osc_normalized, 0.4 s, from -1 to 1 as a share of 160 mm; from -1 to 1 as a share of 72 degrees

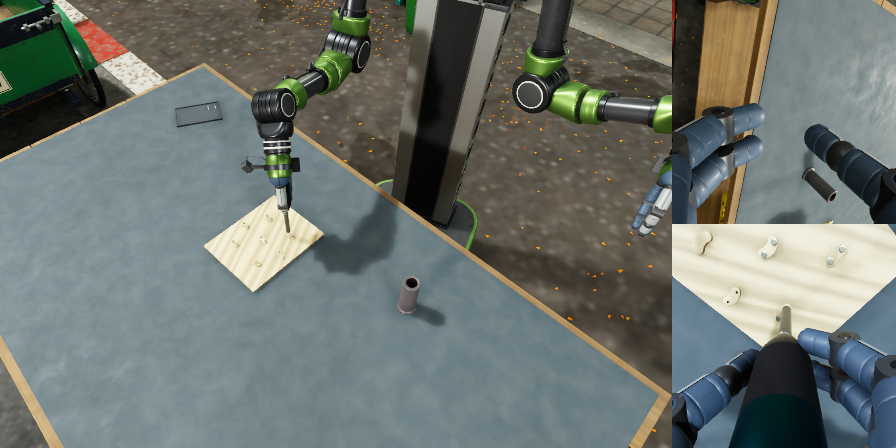R 573 -196 140, 2 2 -100, -87 -50 -3, 21, tips 0 -21 145, 12 17 146, -12 18 146. L 401 542 257, 54 -8 -84, 82 -15 55, 26, tips 0 22 146, 12 -21 147, -12 -21 147. Base. Camera 1194 251 992, -56 -28 -78, -44 90 0

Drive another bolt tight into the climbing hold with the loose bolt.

[0.010, -0.018, 0.003, 0.000, 0.000, 0.000, 0.89, 0.000, 0.000, 0.000, 0.000, 0.000, 0.000, 0.000, 0.000, 0.000, 0.000, 0.000, 0.000, 0.000, 0.000, 0.000, 0.59, 0.000, 0.000, 0.000, 0.000, 0.000, 0.000, 0.000, 0.000, 0.000, 0.000, 0.000, 0.000]
